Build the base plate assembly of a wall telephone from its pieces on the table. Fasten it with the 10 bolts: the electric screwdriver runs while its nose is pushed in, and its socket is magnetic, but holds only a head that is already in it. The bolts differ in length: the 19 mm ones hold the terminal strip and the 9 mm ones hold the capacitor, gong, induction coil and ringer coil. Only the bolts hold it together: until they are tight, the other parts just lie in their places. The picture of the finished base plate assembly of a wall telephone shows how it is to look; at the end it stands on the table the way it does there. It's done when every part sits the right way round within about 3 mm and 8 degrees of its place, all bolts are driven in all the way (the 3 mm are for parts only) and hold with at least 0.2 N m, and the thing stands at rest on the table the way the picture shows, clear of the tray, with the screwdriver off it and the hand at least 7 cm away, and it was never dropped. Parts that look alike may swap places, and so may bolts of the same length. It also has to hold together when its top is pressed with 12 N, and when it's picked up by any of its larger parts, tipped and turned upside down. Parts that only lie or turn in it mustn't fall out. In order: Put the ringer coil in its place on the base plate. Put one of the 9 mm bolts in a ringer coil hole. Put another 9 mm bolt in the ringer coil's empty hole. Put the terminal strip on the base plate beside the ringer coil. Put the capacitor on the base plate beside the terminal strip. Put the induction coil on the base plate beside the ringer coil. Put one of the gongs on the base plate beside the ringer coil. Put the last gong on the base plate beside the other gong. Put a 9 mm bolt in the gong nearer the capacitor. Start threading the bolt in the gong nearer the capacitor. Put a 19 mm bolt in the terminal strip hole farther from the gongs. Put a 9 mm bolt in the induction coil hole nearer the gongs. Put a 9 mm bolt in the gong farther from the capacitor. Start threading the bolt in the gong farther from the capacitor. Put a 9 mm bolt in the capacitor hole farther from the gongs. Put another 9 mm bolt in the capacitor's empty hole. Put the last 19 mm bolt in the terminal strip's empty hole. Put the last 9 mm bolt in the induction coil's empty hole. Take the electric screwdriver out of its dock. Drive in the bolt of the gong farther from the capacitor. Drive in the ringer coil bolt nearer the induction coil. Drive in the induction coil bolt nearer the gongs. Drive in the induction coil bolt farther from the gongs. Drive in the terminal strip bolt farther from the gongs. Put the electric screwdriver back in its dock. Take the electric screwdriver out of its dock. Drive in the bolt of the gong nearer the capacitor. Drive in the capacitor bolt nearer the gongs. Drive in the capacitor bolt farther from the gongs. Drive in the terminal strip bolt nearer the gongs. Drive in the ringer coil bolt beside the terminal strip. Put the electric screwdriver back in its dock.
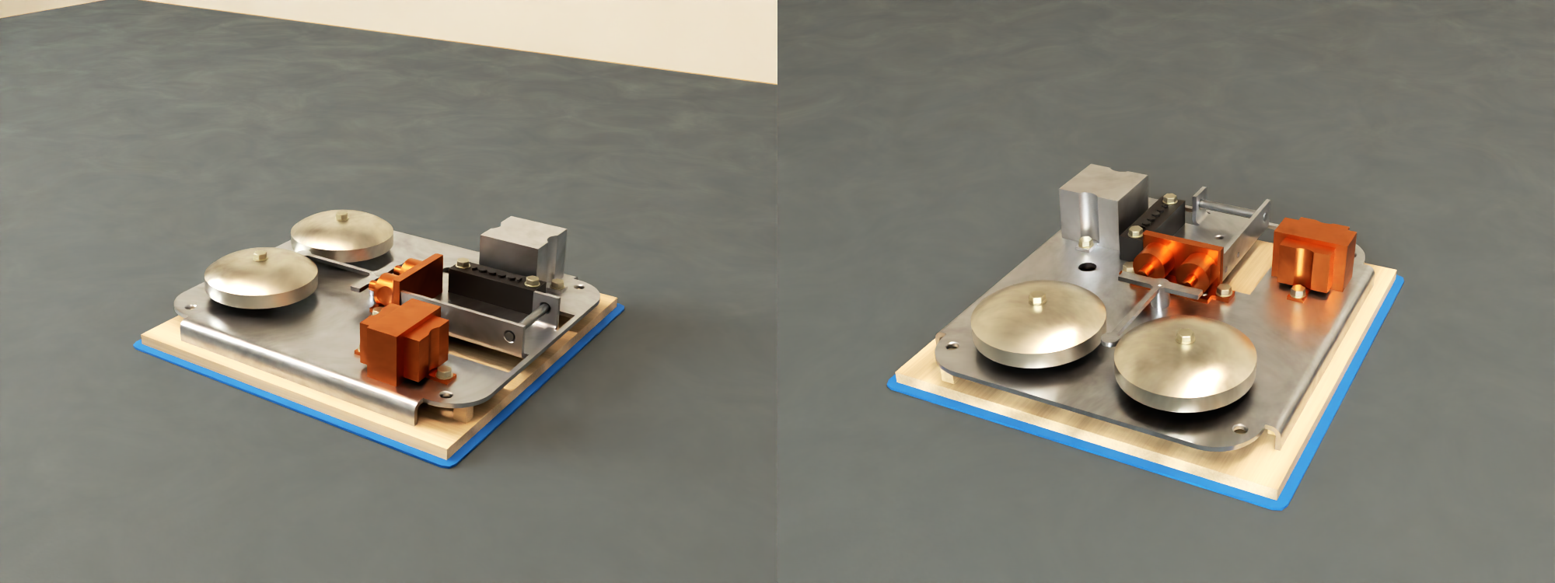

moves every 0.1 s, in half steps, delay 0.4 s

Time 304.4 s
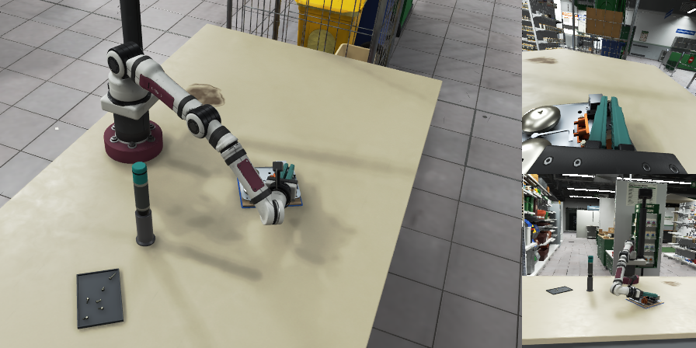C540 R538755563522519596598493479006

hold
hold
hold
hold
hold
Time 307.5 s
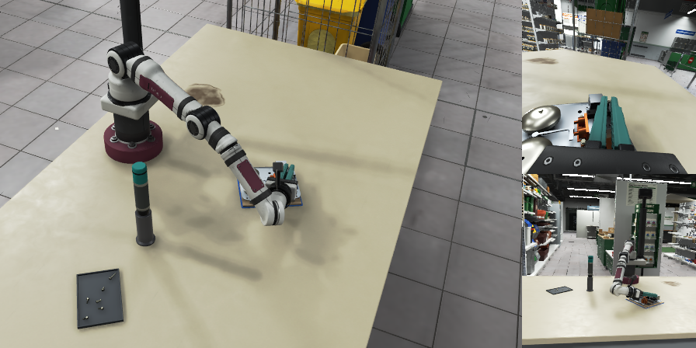C540 R538755563522518596598493479006

hold
R501506502
R500500500
hold
hold
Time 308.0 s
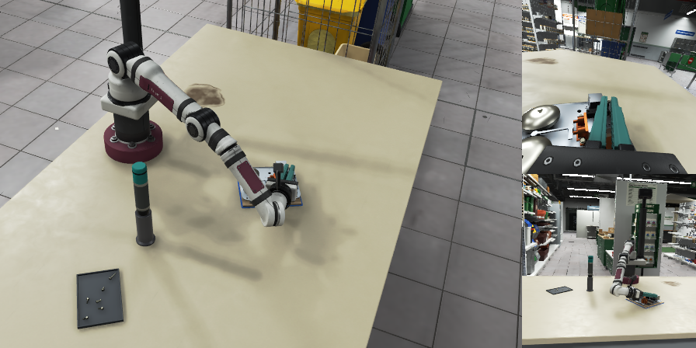C540 R539755563522518596598493479006

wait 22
R501500502
R500498504
R498500505
hold
R501502502
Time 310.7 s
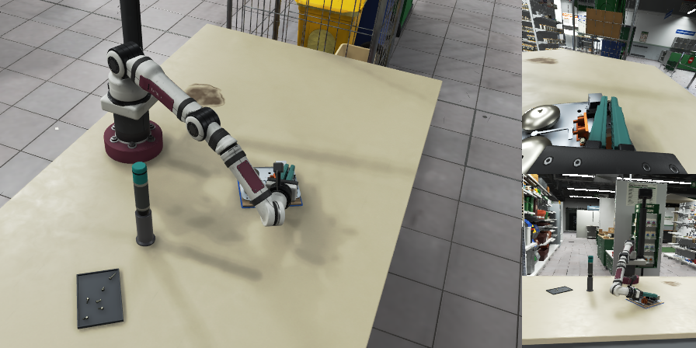C540 R539755563522518596598493479006

hold
R500504500498500501500
hold
R500500500500500500500
hold
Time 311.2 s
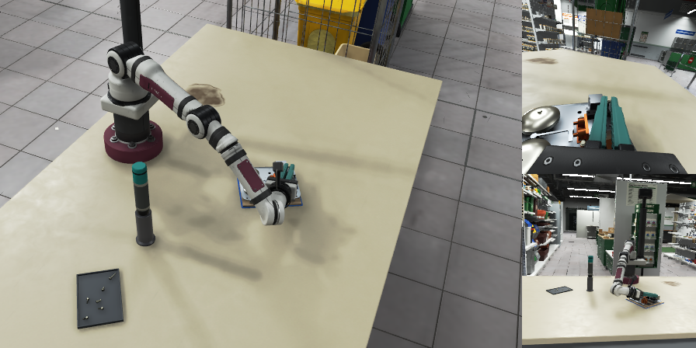C540 R538755564522518596598493479006

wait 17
R500500500497500499500
hold
R499500498500500500500
hold
R499500498
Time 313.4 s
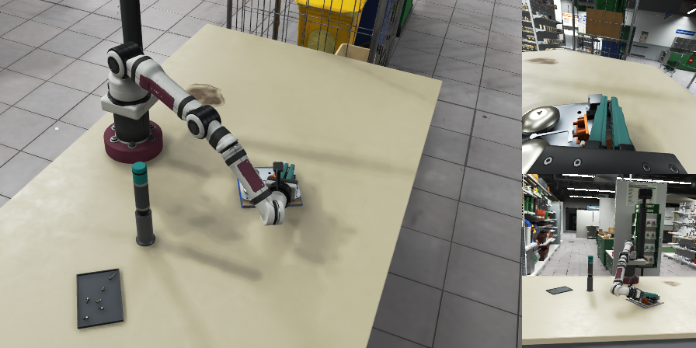C540 R538755564522518596598493479006

hold
hold
R499502498
hold
R500502500
R500504500
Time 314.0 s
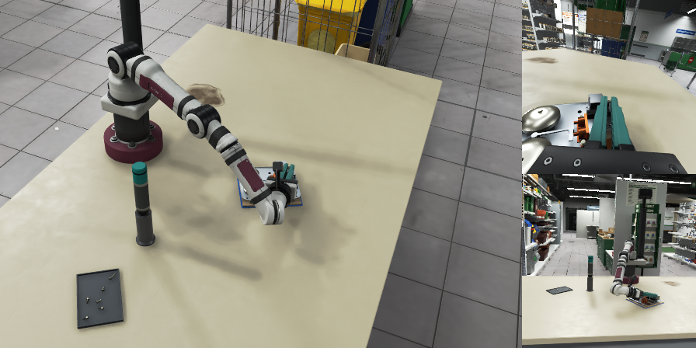C540 R538755563522519596598493479006

R500504500
R500504500
R500504500
R499506498
R500506500
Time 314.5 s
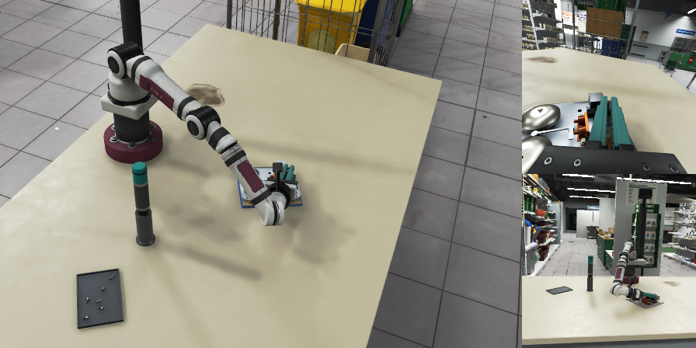C540 R538756563522519596598492479006

R500506500
R500504500
R500504500
R500504500
hold
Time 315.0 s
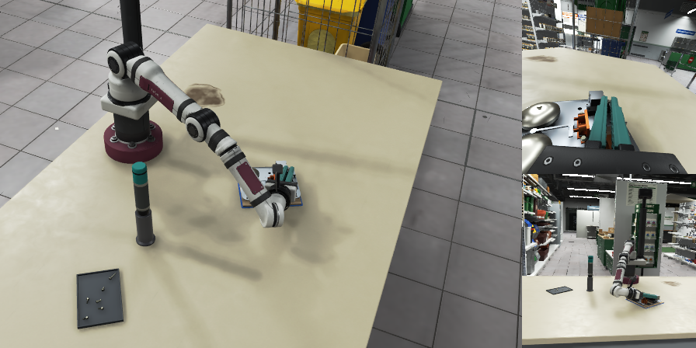C540 R538757563522519596598493479006

hold
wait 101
R500500500500500500515
R500500500500500500505
hold
hold
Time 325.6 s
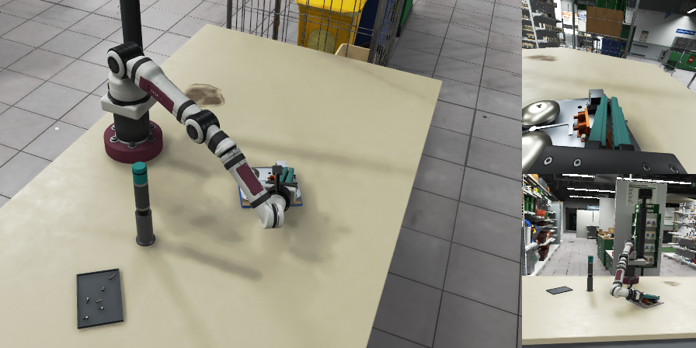C540 R538758563522519596598493479006

R499496494
R497486484
R497470477
R496454482
R493448479501506506500
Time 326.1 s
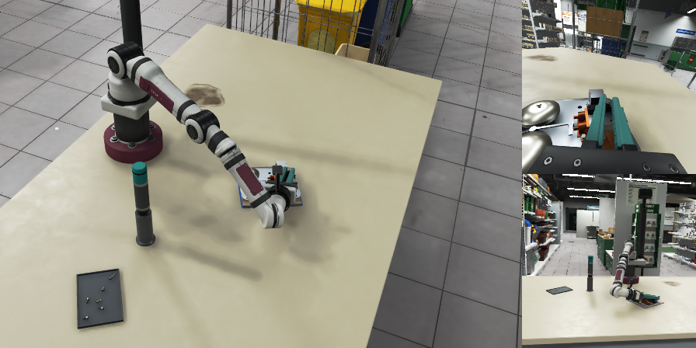C540 R538758563522519596598493479011

R483452466501514517500
R474466457502518525505
R472480456504520529500
R468488457504522529500
R466490458506524528497
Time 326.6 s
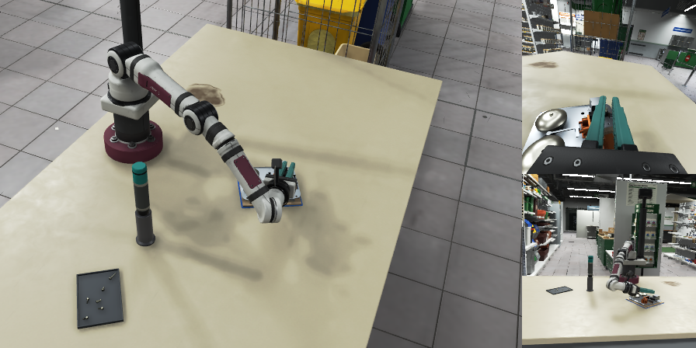C540 R537748557525520595597496475011

R465492456506524528500
R463496457504522529500
R463498457504522529500
R463500455504522529500
R463500455501522528500
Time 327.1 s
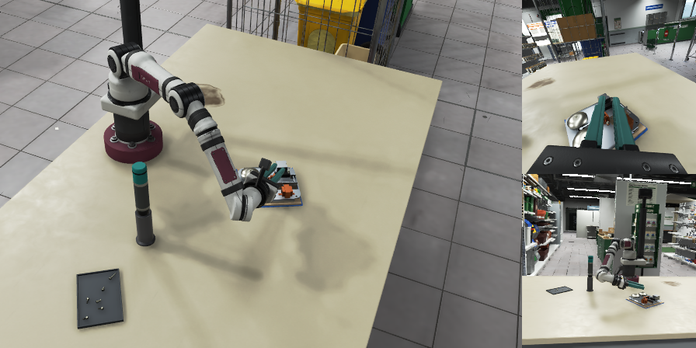C540 R528743545540524589587522455013

R462502453501522528500
R460504450502522530500
R459506448502522530500
R459504448501522528500
R459504446501524526500
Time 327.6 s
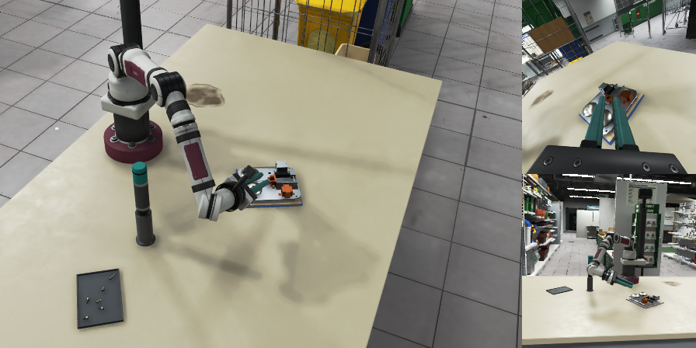C540 R518742532551533579565545439013

R455504443499524527500
R451506443500524529500
R451508443501526528500
R453508442501526526500
R451508443499526527500
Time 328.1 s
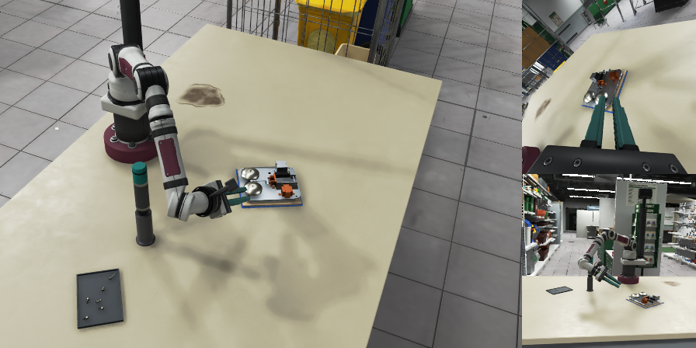C540 R506744517557546568536560429013

R449504444499526527500
R447502445501524526500
R445502446501524528500
R442500449500526529500
R441498452499526527500
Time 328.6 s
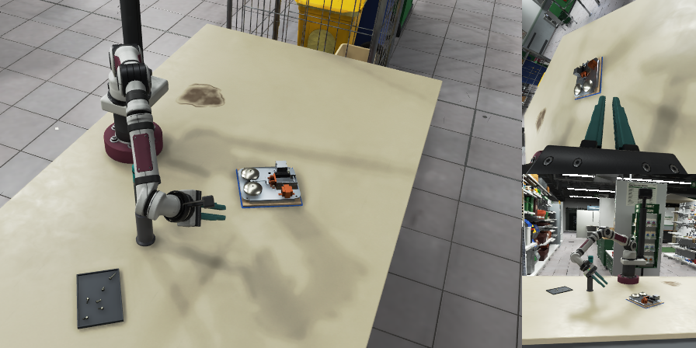C540 R494745503558559556505566425013

R443496451501524526500
R444496453501524528500
R443496455500526529500
R443496455499526527500
R444494457499524527500
